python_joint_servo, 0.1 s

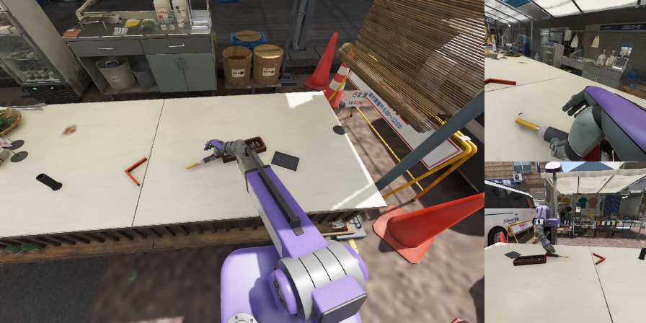R joints -13 70 111 63 -37 -45, 681 291 846, -2 55 -83, 89 38 23, 54, tips 15 13 122, 21 82 123, 4 82 123, -13 83 120, -28 84 106. Torso joints 683. Base. Head -5 54. Camera 29 165 1653, 58 -5 -81, -9 -100 0
arm.servo_j([-0.229, 1.220, 0.111, 1.105, -0.637, -0.788])
arm.gripper.move(0.054)
arm.move_thumb(0.015, 0.013, 0.122)
arm.move_index(0.021, 0.082, 0.123)
arm.move_middle(0.004, 0.082, 0.123)
arm.move_ring(-0.013, 0.083, 0.120)
arm.move_little(-0.028, 0.084, 0.106)
torso.move(0.683)
base.move(0.000, 0.000, 0.000)
head.move(-0.088, 0.942)

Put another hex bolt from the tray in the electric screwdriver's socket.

arm.servo_j([-0.227, 1.214, 0.112, 1.124, -0.642, -0.813])
arm.move_index(0.021, 0.083, 0.122)
